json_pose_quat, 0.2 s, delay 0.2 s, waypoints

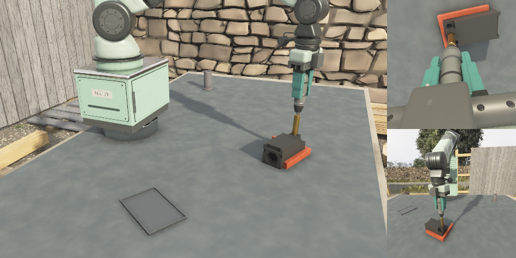R 562 36 193, -1 0 -100, -40 -92 0, 31. Camera 638 -919 476, -36 84 -40, 92 39 -1
{"arm": {"position": [0.562, 0.036, 0.193], "rotation": [0.001, 0.979, -0.204, -0.003], "gripper": 0.031}}

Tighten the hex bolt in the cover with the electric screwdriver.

{"arm": {"position": [0.563, 0.036, 0.185], "rotation": [-0.002, 0.979, -0.204, -0.003], "gripper": 0.021}}
